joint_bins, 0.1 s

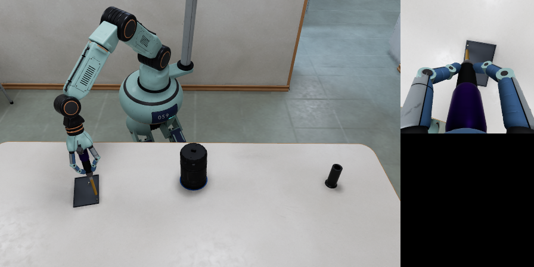R joints 60 34 90 34 46 49, 337 -478 131, 31 -2 -95, -62 -76 -19, 22, tips 0 -20 146, 17 9 146, -15 8 145. Torso joints 205. Base. Camera 1317 -610 1109, -63 40 -66, 53 85 1

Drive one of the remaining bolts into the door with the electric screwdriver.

136 128 141 159 127 90 37 128 128 128 128 128 128 128 128 128 128 128 128 128
